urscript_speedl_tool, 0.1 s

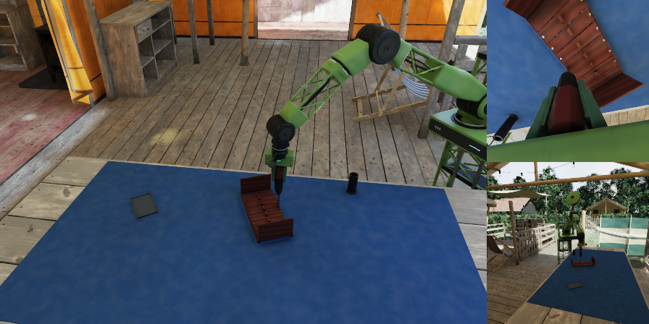R 118 933 1246, 0 100 -1, -98 0 18, 34. Base. Camera 1097, -2 56 83, 100 3 0

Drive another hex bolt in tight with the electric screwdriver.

speedl(in_tool([-0.001, 0.001, 0.005, 0.00, 0.00, 0.00]), a=5)
rq_move(252)
set_base([0.000, 0.000, 0.00])
